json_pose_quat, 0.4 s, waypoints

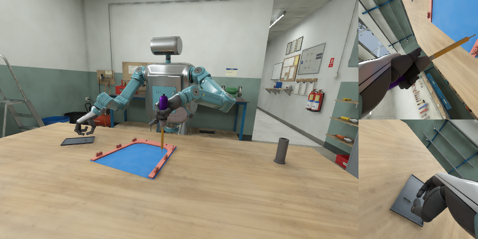R 626 -213 31, 7 5 -100, 64 -77 1, 0, tips 18 37 106, 19 58 108, 7 43 74. L 692 302 209, 88 33 -35, -34 94 1, 0, tips 65 -96 79, 21 -30 76, 5 -27 63. Base. Camera 1187 598 353, -89 -40 -24, -42 91 4
{"right": {"position": [0.626, -0.213, 0.031], "rotation": [0.010, -0.939, -0.342, -0.042], "gripper": 0.000, "thumb": [0.018, 0.037, 0.106], "index": [0.019, 0.058, 0.108], "middle": [0.007, 0.043, 0.074]}, "left": {"position": [0.692, 0.302, 0.209], "rotation": [0.561, -0.140, 0.809, 0.104], "gripper": 0.000, "thumb": [0.065, -0.096, 0.079], "index": [0.021, -0.030, 0.076], "middle": [0.005, -0.027, 0.063]}, "base": [0.000, 0.000, 0.000]}

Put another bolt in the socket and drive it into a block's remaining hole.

{"right": {"thumb": [0.017, 0.036, 0.106], "index": [0.018, 0.058, 0.107], "middle": [0.006, 0.043, 0.075]}, "left": {"position": [0.695, 0.303, 0.209], "rotation": [0.559, -0.141, 0.810, 0.104], "thumb": [0.065, -0.095, 0.080], "index": [0.022, -0.030, 0.067], "middle": [0.006, -0.032, 0.057]}}
